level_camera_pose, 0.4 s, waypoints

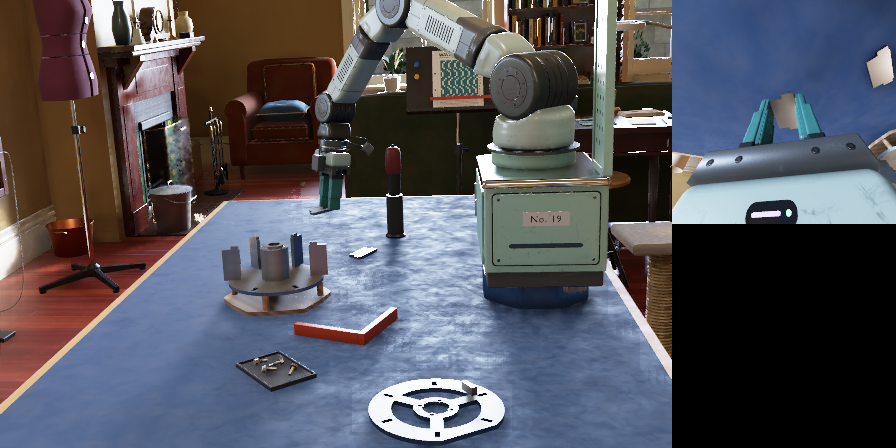R -38 443 1956, -11 99 -6, 47 0 -88, 33. Camera 528, -1 25 97, 100 5 0
R491611739489599494547500412033

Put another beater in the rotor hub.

R480591714506600504581498441000
